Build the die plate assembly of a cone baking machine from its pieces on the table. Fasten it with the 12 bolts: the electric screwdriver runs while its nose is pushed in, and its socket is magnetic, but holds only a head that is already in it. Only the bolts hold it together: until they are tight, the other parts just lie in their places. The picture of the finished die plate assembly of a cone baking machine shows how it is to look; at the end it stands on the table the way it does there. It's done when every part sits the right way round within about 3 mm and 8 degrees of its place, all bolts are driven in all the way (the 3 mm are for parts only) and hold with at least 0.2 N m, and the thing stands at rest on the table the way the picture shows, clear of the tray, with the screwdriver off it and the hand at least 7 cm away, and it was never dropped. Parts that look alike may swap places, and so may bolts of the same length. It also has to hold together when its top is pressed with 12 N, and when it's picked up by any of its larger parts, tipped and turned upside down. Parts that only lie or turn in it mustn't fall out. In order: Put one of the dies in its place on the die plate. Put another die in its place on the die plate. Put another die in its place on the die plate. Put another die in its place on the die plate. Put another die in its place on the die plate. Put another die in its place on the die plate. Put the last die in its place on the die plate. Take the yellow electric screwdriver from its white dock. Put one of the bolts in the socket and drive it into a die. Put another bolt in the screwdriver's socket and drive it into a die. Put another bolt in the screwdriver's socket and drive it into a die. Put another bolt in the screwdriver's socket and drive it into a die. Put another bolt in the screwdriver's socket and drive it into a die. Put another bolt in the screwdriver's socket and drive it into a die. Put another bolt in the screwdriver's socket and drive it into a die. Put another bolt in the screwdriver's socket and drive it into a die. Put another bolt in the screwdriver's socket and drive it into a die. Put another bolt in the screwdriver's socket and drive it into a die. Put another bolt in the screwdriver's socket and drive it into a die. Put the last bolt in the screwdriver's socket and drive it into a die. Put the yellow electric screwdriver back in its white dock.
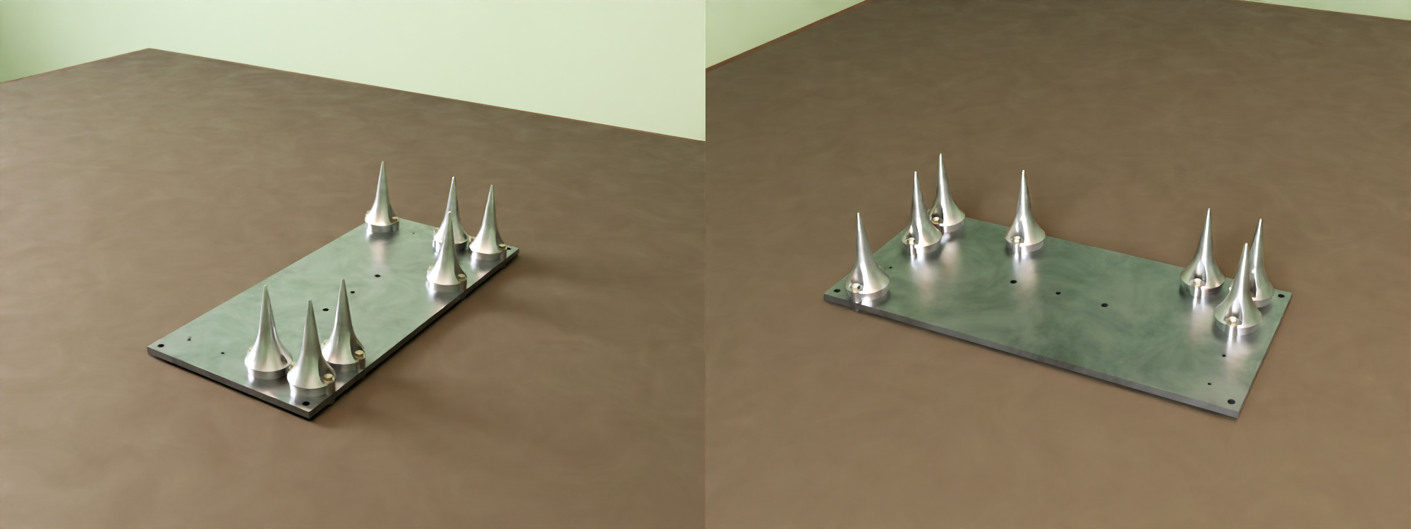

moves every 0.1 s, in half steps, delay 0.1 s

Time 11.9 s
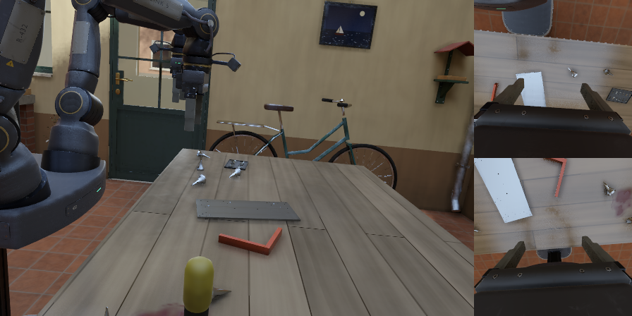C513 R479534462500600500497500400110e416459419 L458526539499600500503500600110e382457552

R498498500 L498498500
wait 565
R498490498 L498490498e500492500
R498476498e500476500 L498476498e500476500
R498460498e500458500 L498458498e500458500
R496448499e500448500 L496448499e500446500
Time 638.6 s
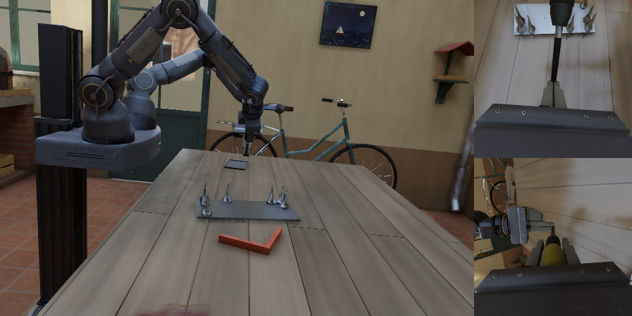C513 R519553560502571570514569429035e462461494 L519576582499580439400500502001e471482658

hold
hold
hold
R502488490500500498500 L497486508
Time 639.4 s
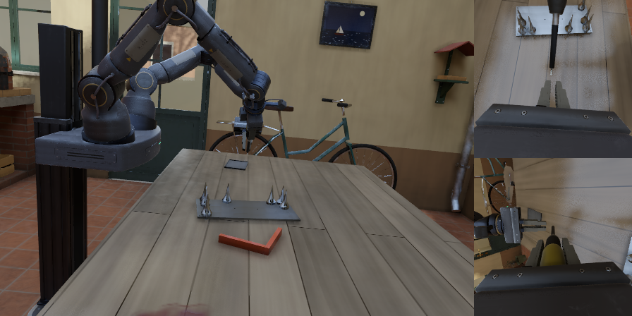C513 R522548553502575566515565426035e459458495 L518569588499581441400503507022e464476661

R560468441457500501500 L465468563526554466500
R563474450451500500500 L464474559528562466500
R564476454449500500500 L462478557529564470500
R564480456449500500500 L462478557529566472500
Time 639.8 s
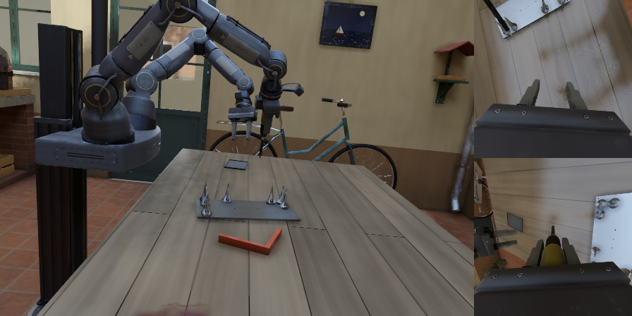C513 R534542542501592540515539409035e463459506 L511562600499591458415521547050e454466661

R562488455451500500500 L463478555528566476500e461470502
R557514461455500501500 L462478557530568479500
R546548469464500500500 L462478557531568483500
R530578479476500500500 L460476560531570487500
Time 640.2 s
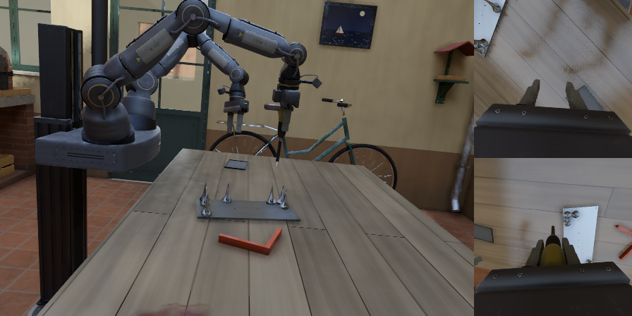C513 R547543533500600508514508401035e472469518 L503558613500598478451519585050e445459661

R514592490 L457476562528566492500
R502586498 L458476560523556496500e455478503
R498564502 L461478554519544497500
R497536504 L469484538512528498500
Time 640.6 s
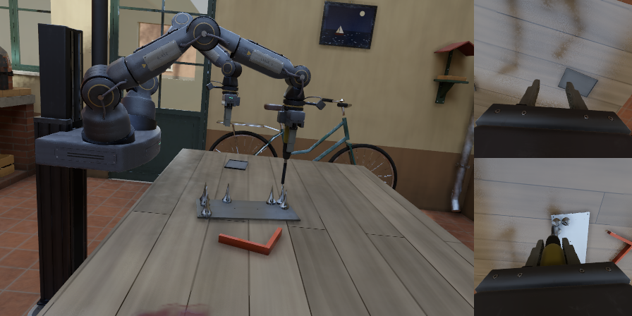C513 R550560531500600501515501401035e476476520 L495553625500600496493504600050e435454661

L485490516
R498500500
hold
R498496500498500500500
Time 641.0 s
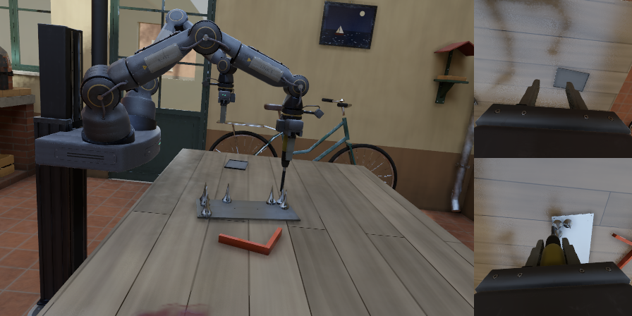C513 R550564532500600501515501401035e477477521 L493552629500600500502500600050e433452660

R498496500
hold
hold
hold
hold
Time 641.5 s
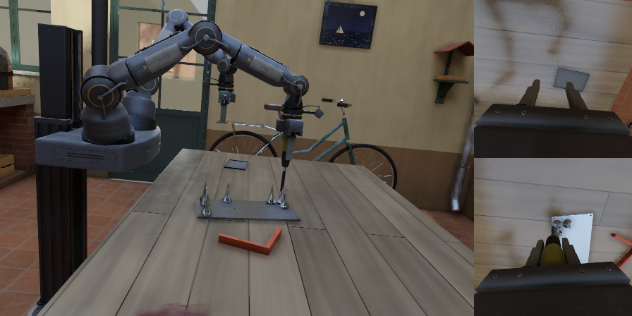C513 R550564532500600500515500401035e477477521 L493552629500600500502500600050e433452660

hold
hold
hold
hold
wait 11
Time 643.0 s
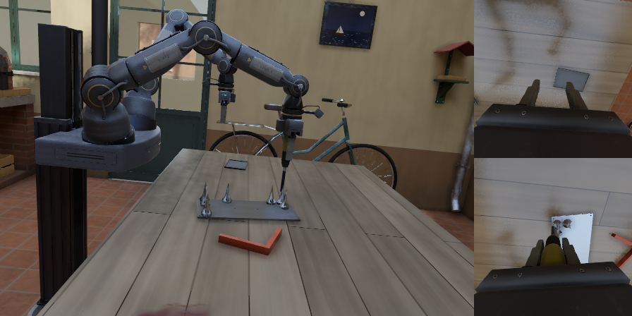C513 R550564532500600500515500401035e477477521 L493552629500600500502500600050e433452660

hold
hold
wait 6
R496500497
R496506497
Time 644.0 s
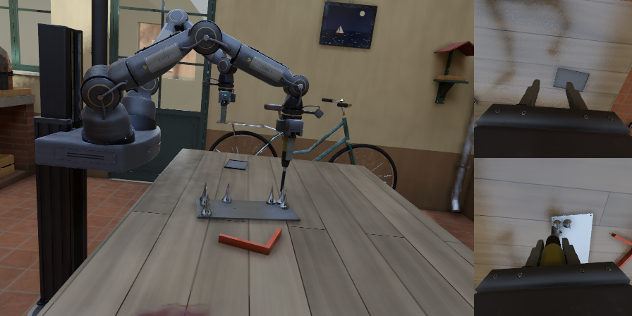C513 R550564532500600500515500401035e477477521 L493552629500600500502500600050e433452660

R496510497
R496508497e503506507
R498506500
R498504500
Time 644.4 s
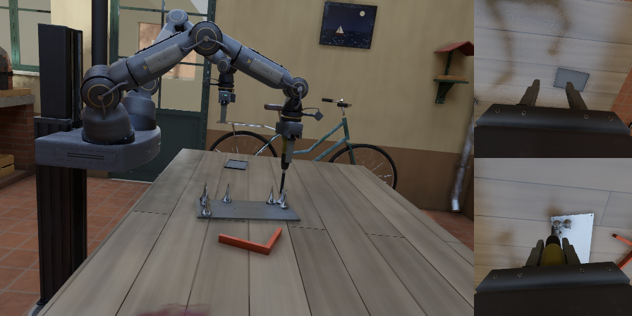C513 R550566532500600500515500401035e477477522 L493552629500600500502500600050e433452660

hold
R496500497
R498500498
R498500498
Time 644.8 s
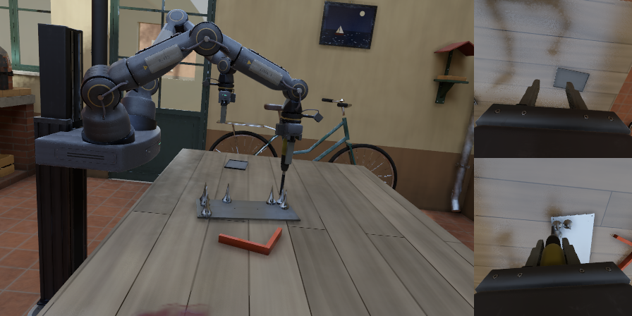C513 R550567532501600500515500401035e477478522 L493552629500600500502500600050e433452660

R498502500
R498504500
R498506500 L498500500
hold
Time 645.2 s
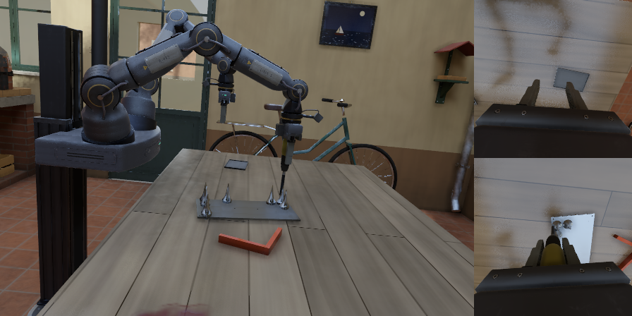C513 R550568532501600500515500401035e478478522 L493552629500600500502500600050e433452660

hold
hold
hold
R498498498
R498504498
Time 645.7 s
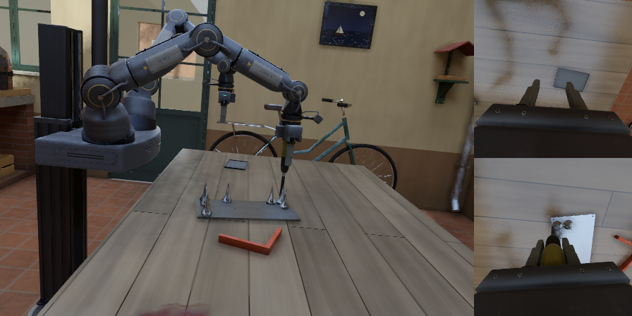C513 R550568532501600500515500401035e478478522 L493552629500600500502500600050e433452660

R498510500
R496512499
R496512499
R496514497
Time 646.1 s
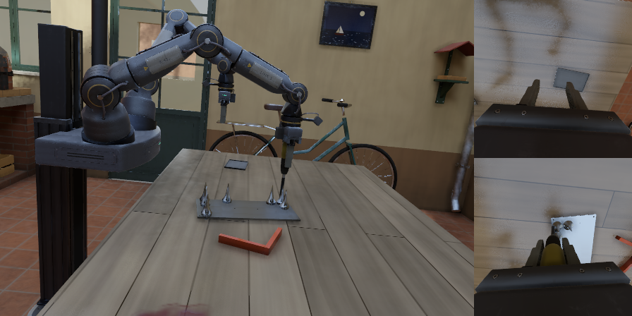C513 R550570532501600500515500401035e478479522 L493552629500600500502500600050e433452660

R498512498
hold
hold
R496508499
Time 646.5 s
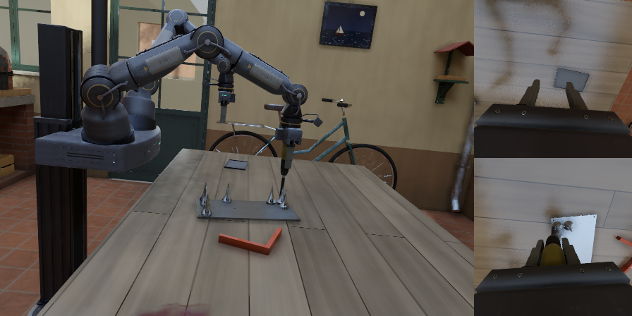C513 R550571532500600500515500401035e479480522 L493552629500600500502500600050e433453660

hold
hold
hold
hold
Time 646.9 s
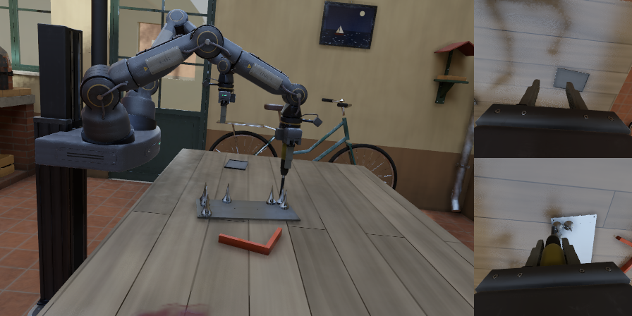C513 R550571532500600500515500401035e478480522 L493552629500600500502500600050e433453660

R498510500
hold
hold
hold
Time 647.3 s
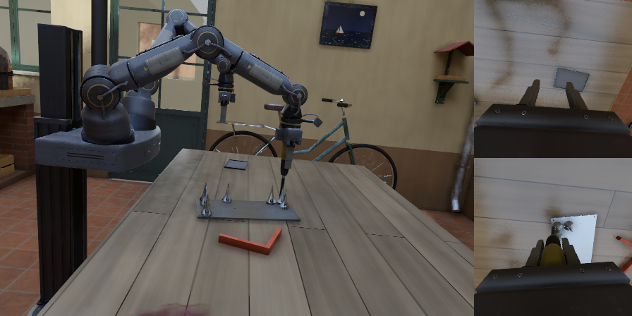C513 R550571532500600500515500401035e479480522 L493552629500600500502500600050e433453660

R498510498
hold
hold
hold
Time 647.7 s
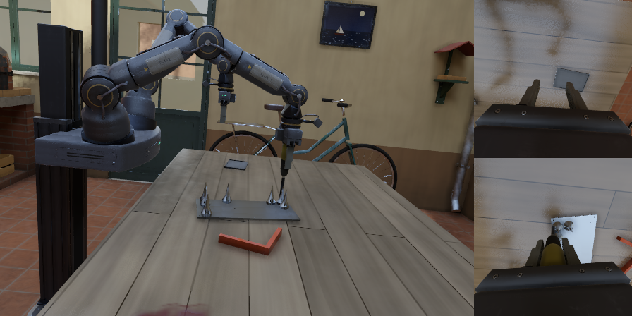C513 R550571532500600500515500401035e479480522 L493552629500600500502500600050e433453660

hold
hold
R498510498
hold
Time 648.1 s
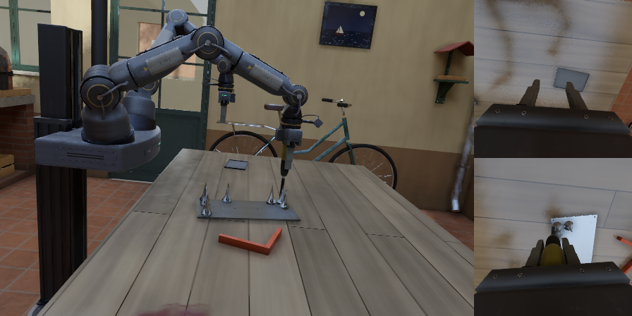C513 R550571532500600500515500401035e479481522 L493552629500600500502500600050e433453660

R498510498
hold
R496510497
hold
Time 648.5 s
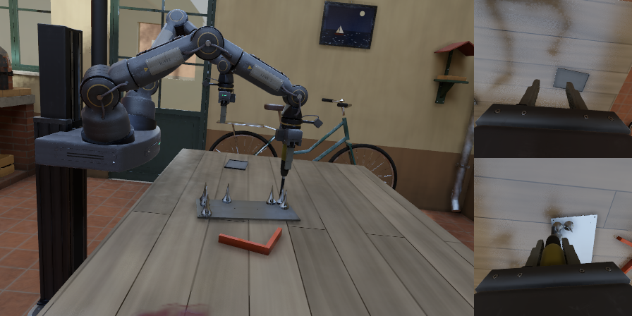C513 R550571532500600500515500401035e479481522 L493552629500600500502500600050e433453660

R496510497
hold
R499510496
hold
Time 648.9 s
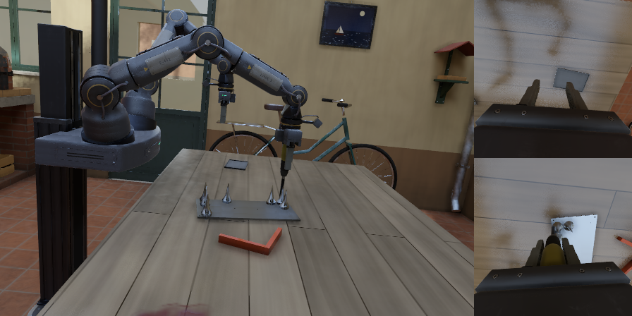C513 R550572532500600500515500401035e479480522 L493552629500600500502500600050e433453660

hold
R496510497
hold
R498510498
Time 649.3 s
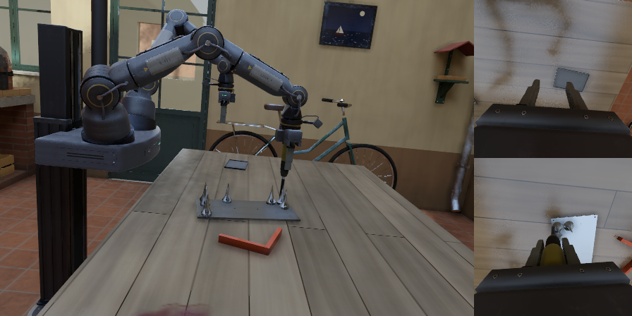C513 R550572532500600500515500401035e479480522 L493552629500600500502500600050e433453660

hold
hold
hold
hold
